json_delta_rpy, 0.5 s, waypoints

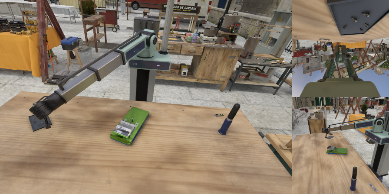R 589 -580 71, -67 -49 -56, 59 -81 1, 6. Base. Camera 1270 -1 686, -82 3 -57, -1 100 8

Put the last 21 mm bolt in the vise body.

{"arm": {"position": {"x": 22.3, "y": 211.6, "z": 46.1}, "rotation": {"roll": 20.0, "pitch": -25.1, "yaw": -16.1}, "grip": 0.00}}
